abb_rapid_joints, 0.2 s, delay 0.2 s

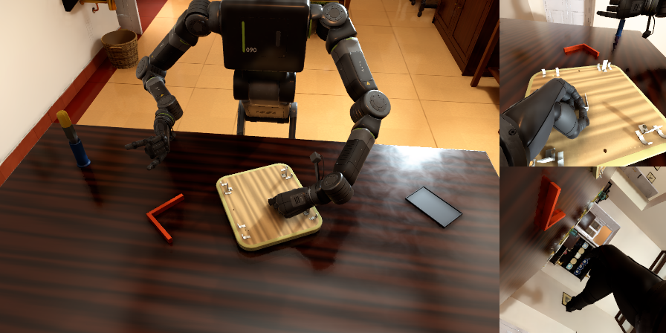R joints -10 45 -13 124 -34 -37 -19, 466 -347 167, 77 -64 -5, 64 77 -8, 71, tips 15 -12 123, 16 105 123, 6 43 74, -10 40 66, -21 39 60. L joints 57 26 -67 53 116 -70 -40, 482 88 32, -53 -32 -79, -50 87 -2, 0, tips 18 -39 106, 19 -51 108, 7 -45 63, -10 -43 56, -22 -42 50. Torso joints 304. Base. Camera 1298 92 943, -73 -9 -68, -11 99 -1
T_ROB_R: MoveAbsJ [-10.4,44.9,-12.6,124.4,-33.9,-36.7,-18.6], vmax, fine, tool0;
T_ROB_R: g_MoveTo 71.3;
T_ROB_R: Set_thumb [14.9,-11.9,123.0];
T_ROB_R: Set_index [15.5,105.5,123.3];
T_ROB_R: Set_middle [5.9,43.3,74.2];
T_ROB_R: Set_ring [-9.6,40.3,66.4];
T_ROB_R: Set_little [-20.9,38.7,59.8];
T_ROB_L: MoveAbsJ [56.8,26.3,-67.2,53.4,115.9,-69.6,-40.4], vmax, fine, tool0;
T_ROB_L: g_MoveTo 0.0;
T_ROB_L: Set_thumb [17.6,-38.6,106.0];
T_ROB_L: Set_index [19.3,-50.7,107.7];
T_ROB_L: Set_middle [6.8,-45.1,62.6];
T_ROB_L: Set_ring [-9.9,-43.5,55.7];
T_ROB_L: Set_little [-21.6,-41.7,50.4];
Set_torso [303.5];
Set_base [0.0,0.0,0.0];

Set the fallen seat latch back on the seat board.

T_ROB_R: MoveAbsJ [-10.3,45.1,-12.7,124.4,-33.7,-36.8,-18.7], vmax, fine, tool0;
T_ROB_R: g_MoveTo 71.7;
T_ROB_R: Set_thumb [14.8,-12.1,122.9];
T_ROB_R: Set_index [15.4,105.5,123.2];
T_ROB_R: Set_middle [5.9,43.3,74.1];
T_ROB_R: Set_ring [-9.7,40.5,66.2];
T_ROB_R: Set_little [-20.6,38.7,59.8];
T_ROB_L: MoveAbsJ [56.7,26.3,-67.2,53.4,115.8,-69.4,-40.5], vmax, fine, tool0;
T_ROB_L: g_MoveTo 0.2;
T_ROB_L: Set_thumb [18.5,-43.9,103.1];
T_ROB_L: Set_index [20.2,-45.1,104.4];
T_ROB_L: Set_middle [6.8,-45.2,62.5];
T_ROB_L: Set_ring [-10.1,-43.7,55.5];
T_ROB_L: Set_little [-21.3,-41.7,50.4];
Set_base [0.0,-0.1,0.0];
